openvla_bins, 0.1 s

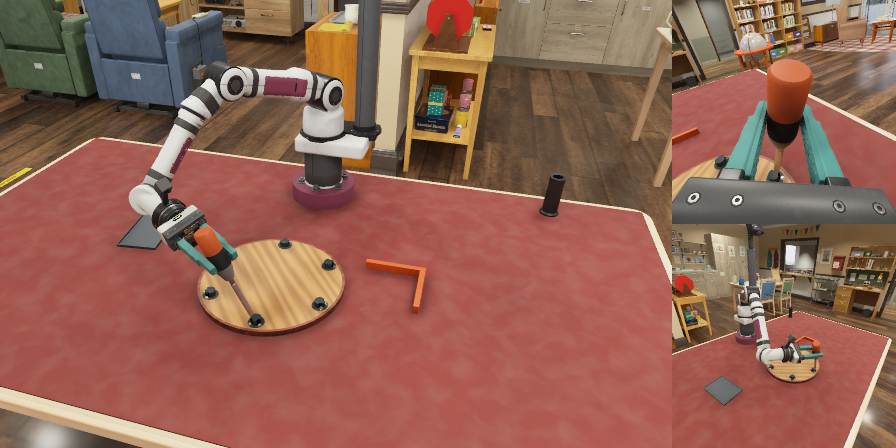R -201 63 925, 71 48 -52, -70 57 -43, 34. Camera 724, 1 -84 -54

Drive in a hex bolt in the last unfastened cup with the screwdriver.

145 125 128 127 115 130 78
